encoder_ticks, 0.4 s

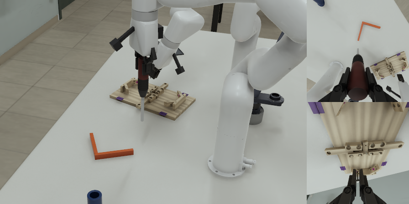R joints -17 -3 58 145 -33 25 -88, 405 -60 111, 37 -4 -93, 34 94 9, 6. L joints -2 -36 0 131 1 85 42, 353 334 335, -1 0 -100, 69 -72 0, 34. Camera 65 1464 896, 19 -84 -51, -97 -24 4
1859,2010,2712,3700,1675,2337,1044,6,2029,1638,2053,3541,2054,3017,2531,34

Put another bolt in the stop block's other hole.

1908,2130,2779,3656,1374,2450,1343,5,2029,1638,2053,3539,2055,3018,2530,0
